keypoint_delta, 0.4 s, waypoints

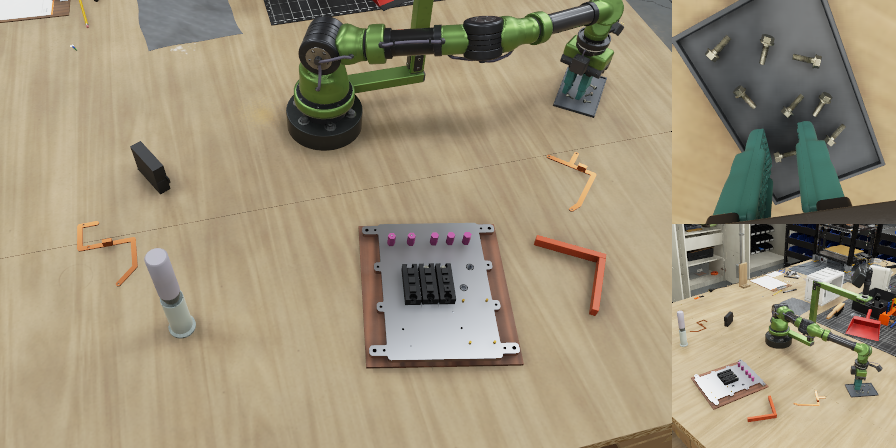R 562 1012 1169, 1 100 1, 77 0 -64, 23. Camera 1033, 0 79 61, 100 0 0

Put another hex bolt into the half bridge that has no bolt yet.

R500504500500500501500500501
